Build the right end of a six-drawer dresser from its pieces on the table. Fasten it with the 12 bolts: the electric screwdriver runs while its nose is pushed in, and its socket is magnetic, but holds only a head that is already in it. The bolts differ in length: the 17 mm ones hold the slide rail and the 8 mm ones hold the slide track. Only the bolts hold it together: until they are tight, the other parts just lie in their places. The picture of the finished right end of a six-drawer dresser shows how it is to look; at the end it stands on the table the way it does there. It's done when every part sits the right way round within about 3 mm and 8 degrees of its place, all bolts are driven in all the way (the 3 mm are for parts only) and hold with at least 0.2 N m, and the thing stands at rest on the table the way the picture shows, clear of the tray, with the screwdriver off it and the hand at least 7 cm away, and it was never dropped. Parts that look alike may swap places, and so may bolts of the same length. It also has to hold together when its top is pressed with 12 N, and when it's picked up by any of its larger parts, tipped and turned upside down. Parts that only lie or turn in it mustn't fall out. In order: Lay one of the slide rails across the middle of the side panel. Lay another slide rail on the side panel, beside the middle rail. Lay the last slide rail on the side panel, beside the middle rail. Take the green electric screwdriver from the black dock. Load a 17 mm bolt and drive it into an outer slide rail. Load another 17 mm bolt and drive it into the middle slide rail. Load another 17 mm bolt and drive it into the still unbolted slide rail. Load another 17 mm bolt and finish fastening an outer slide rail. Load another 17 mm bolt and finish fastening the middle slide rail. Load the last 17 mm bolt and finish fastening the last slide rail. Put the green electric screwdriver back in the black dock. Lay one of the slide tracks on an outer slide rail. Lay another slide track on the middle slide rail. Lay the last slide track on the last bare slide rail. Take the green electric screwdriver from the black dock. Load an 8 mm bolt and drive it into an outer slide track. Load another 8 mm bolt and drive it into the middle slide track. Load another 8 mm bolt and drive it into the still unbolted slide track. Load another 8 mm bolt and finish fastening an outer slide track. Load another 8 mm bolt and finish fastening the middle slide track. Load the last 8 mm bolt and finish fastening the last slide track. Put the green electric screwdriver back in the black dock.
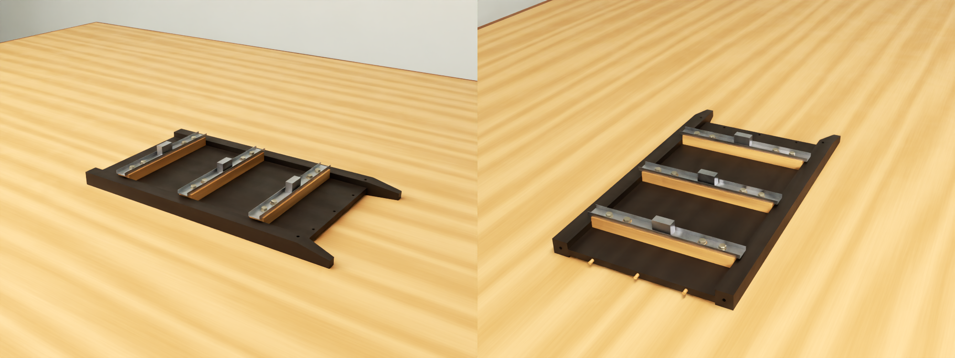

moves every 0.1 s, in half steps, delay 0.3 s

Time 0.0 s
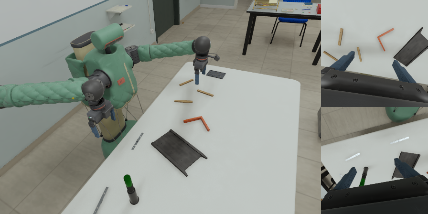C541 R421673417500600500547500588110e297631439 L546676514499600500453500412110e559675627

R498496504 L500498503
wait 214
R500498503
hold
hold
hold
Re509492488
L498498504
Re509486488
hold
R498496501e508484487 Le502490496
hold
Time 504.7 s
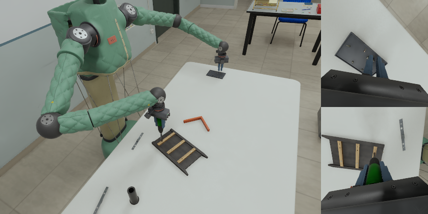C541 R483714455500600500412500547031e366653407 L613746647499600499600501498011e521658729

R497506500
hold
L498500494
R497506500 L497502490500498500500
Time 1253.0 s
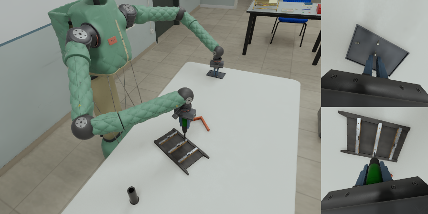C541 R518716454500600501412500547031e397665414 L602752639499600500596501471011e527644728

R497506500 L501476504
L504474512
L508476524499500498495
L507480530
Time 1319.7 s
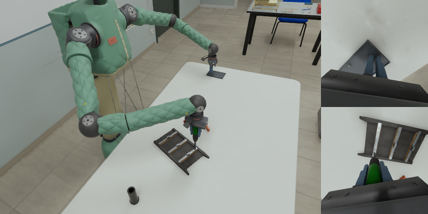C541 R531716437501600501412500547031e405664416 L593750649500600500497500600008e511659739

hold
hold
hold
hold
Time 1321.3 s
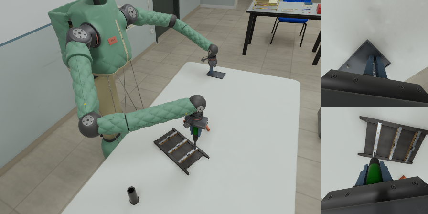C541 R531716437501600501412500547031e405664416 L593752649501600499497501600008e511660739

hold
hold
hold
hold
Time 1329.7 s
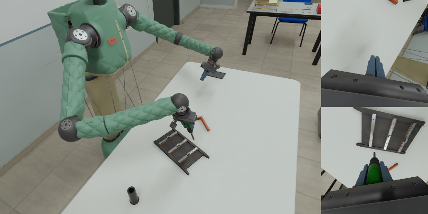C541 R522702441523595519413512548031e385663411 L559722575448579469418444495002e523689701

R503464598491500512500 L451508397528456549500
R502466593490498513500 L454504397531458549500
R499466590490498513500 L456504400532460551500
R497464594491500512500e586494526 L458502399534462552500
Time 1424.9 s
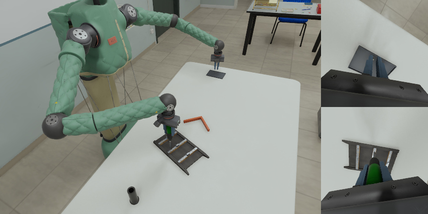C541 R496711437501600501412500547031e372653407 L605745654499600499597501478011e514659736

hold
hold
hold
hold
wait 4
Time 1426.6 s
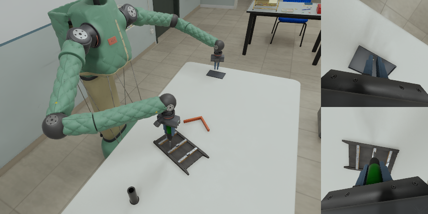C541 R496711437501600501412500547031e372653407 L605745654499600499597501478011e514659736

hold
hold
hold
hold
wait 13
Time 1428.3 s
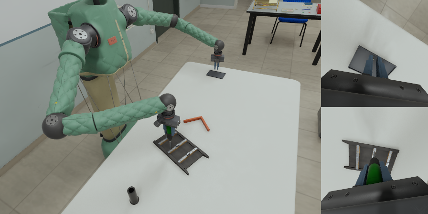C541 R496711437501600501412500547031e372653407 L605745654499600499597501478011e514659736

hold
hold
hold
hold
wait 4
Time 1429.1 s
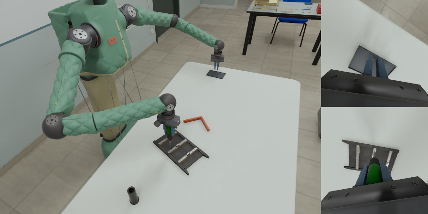C541 R496711437501600501412500547031e372653407 L605745654499600499597501478011e514659736

hold
hold
hold
hold
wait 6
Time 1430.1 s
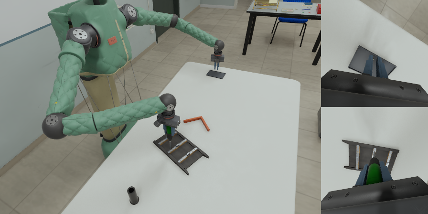C541 R496711437501600501412500547031e372653407 L605745654499600499597501478011e514659736

hold
hold
hold
hold
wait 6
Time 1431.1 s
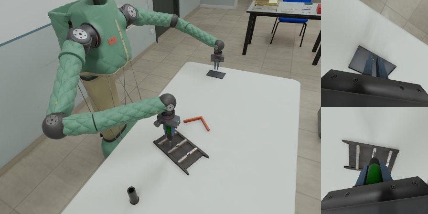C541 R496711437501600501412500547031e372653407 L605745654499600499597501478011e514659736

hold
hold
hold
hold
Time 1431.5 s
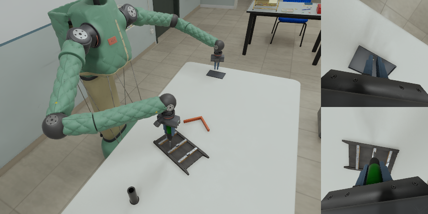C541 R496711437501600501412500547031e372653407 L605745654499600499597501478011e514659736

hold
hold
hold
hold
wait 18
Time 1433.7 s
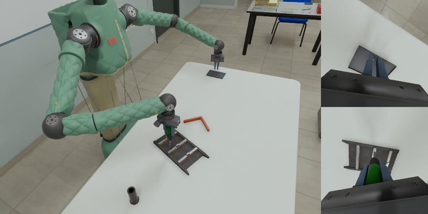C541 R496711437501600501412500547031e372653407 L605745654499600499597501478011e514659736

hold
hold
hold
hold
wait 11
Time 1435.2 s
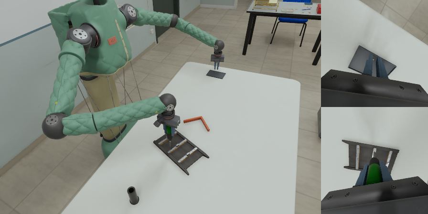C541 R496711437501600501412500547031e372653407 L605745654499600499597501478011e514659736

hold
hold
hold
hold
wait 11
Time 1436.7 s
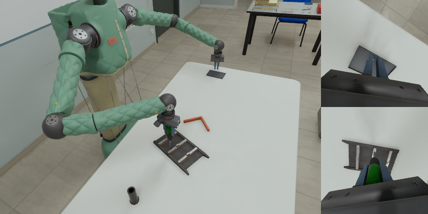C541 R496711437501600501412500547031e372653407 L605745654499600499597501478011e514659736

hold
hold
hold
hold
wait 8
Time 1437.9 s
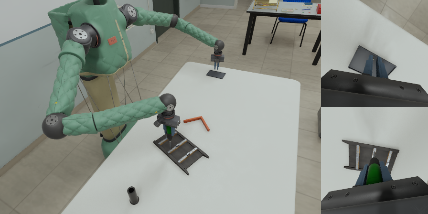C541 R496711437501600501412500547031e372653407 L605745654499600499597501478011e514659736

hold
hold
hold
hold
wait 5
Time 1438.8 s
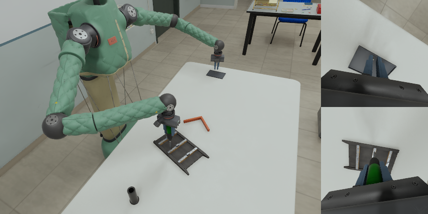C541 R496711437501600501412500547031e372653407 L605745654499600499597501478011e514659736

hold
hold
hold
hold
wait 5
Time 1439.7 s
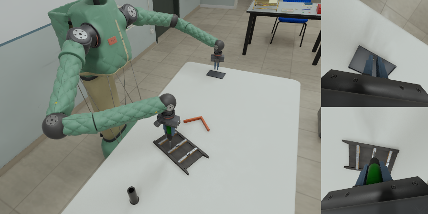C541 R496711437501600501412500547031e372653407 L605745654499600499597501478011e514659736

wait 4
R496500498
R496502498
R496504498
R496504498
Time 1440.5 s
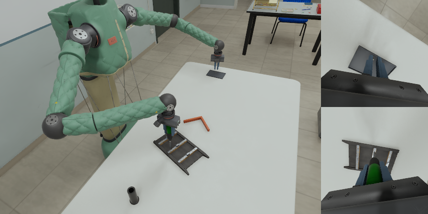C541 R496711437501600501412500547031e372653407 L605745654499600499597501478011e514659736

R496504498
R496504498
R497502500
R497504500
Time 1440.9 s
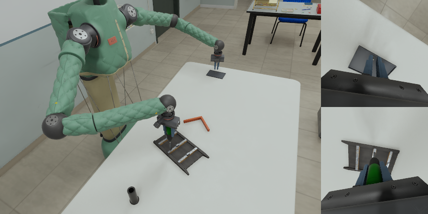C541 R495713437501600501412500547031e371654407 L605745654499600499597501478011e514659736

R497504500
R497496500
hold
hold
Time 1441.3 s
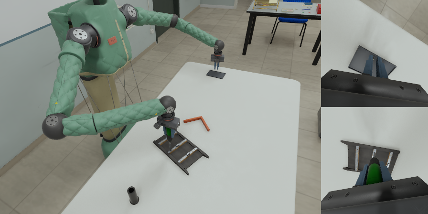C541 R495714437501600501412500547031e371654407 L605745654499600499597501478011e514659736

hold
hold
hold
hold
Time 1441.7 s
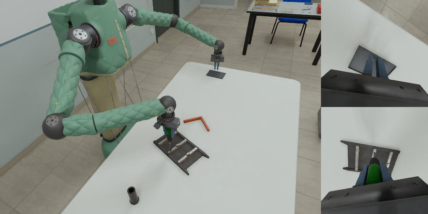C541 R495714437501600501412500547031e371654407 L605745653499600499597501478011e514659736

hold
hold
hold
hold
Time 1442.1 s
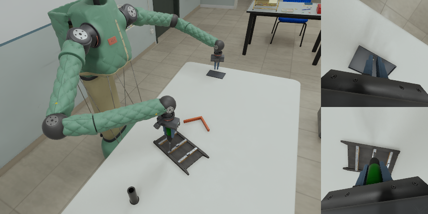C541 R495714437501600501412500547031e371654407 L605745654499600499597501478011e514659736

hold
hold
hold
hold
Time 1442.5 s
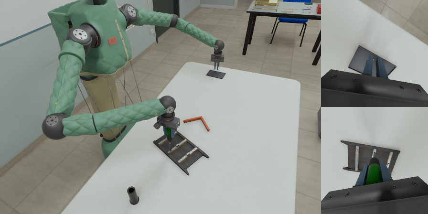C541 R495714437501600501412500547031e371654407 L605745654499600499597501478011e514659736

hold
hold
hold
hold
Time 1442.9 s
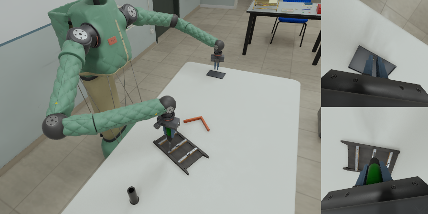C541 R495714437501600501412500547031e371654407 L605745654499600499597501478011e514659736

hold
hold
hold
hold
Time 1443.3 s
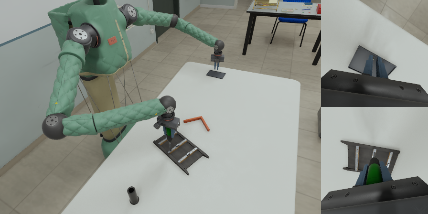C541 R495714437501600501412500547031e371654407 L605745654499600499597501478011e514659736

hold
hold
hold
hold
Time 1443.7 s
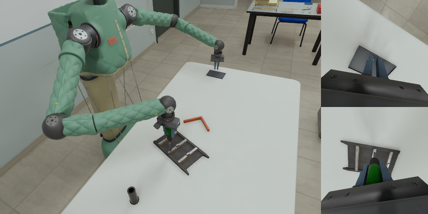C541 R495714437501600501412500547031e371654407 L605745654499600499597501478011e514659736

hold
hold
hold
hold
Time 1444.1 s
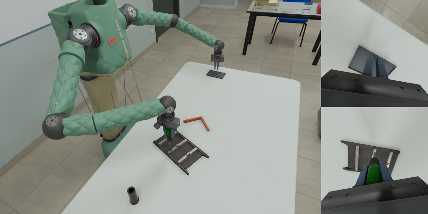C541 R495714437501600501412500547031e371654407 L605745654499600499597501478011e514659736

hold
hold
hold
hold
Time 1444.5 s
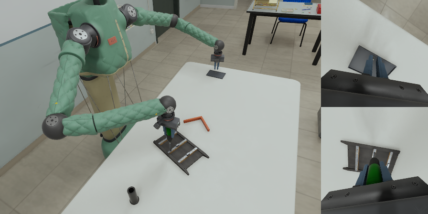C541 R495714437501600501412500547031e371654407 L605745654499600499597501478011e514659736

hold
hold
hold
hold
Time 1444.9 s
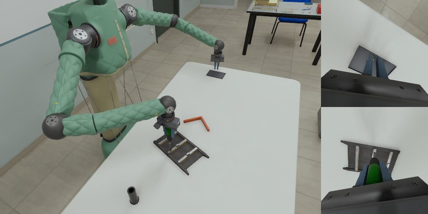C541 R495714437501600501412500547031e371654407 L605745654499600499597501478011e514659736

hold
hold
hold
R497500500
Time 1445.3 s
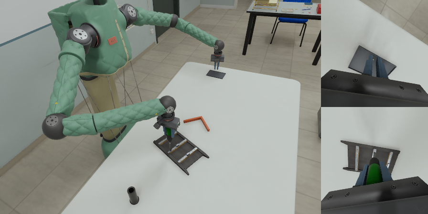C541 R495714437501600501412500547031e371654407 L605745654499600499597501478011e514659736

R497506500
R497510500
hold
hold
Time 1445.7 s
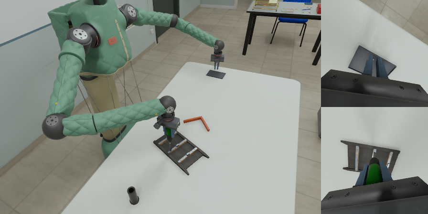C541 R495714437501600501412500547031e371654407 L605745654499600499597501478011e514659736

hold
hold
hold
hold
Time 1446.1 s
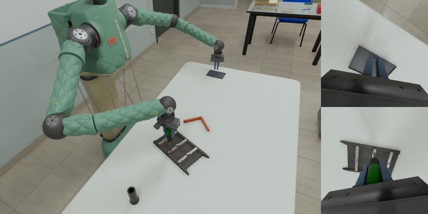C541 R495715437501600501412500547031e371655407 L605745654499600499597501478011e514659736

hold
Re509526508
R497506500
hold
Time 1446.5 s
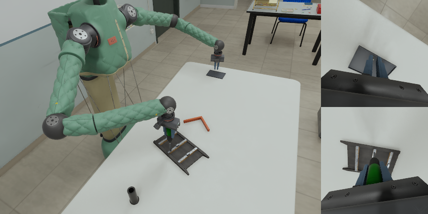C541 R495715437501600501412500547031e371655407 L605745654499600499597501478011e514659736

L496498495
R497506500 L496502491
L494508485500498500500
R497506500 L493510480502496499500
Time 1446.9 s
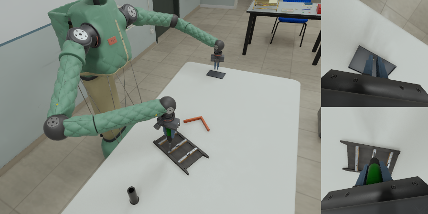C541 R495715437501600501412500547031e371657408 L605745654499600499597501478011e514659736

R497506500 L493512480
R497508500 L493512483
L494512489
L496510495
